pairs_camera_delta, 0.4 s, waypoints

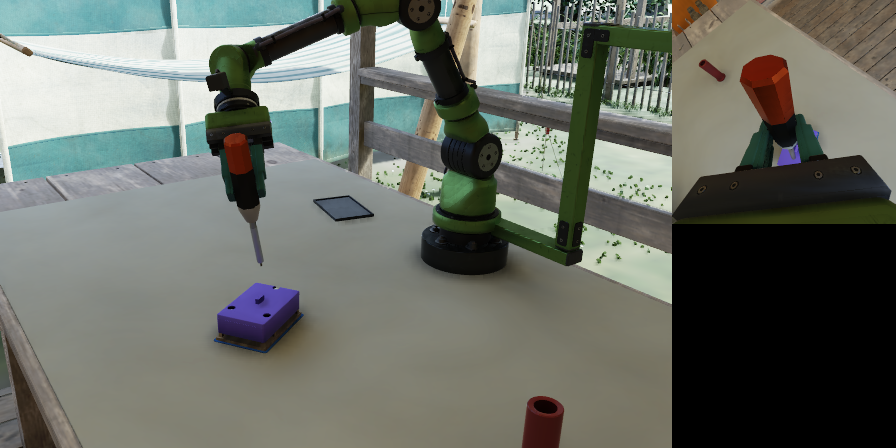R -132 -52 1008, 14 92 -37, -99 14 -4, 33. Camera 548, 1 -94 -35

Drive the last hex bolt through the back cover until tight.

position x=+7 y=+40 z=-11 rotation rx=-17.4 ry=-3.0 rz=+4.0 grip=-10
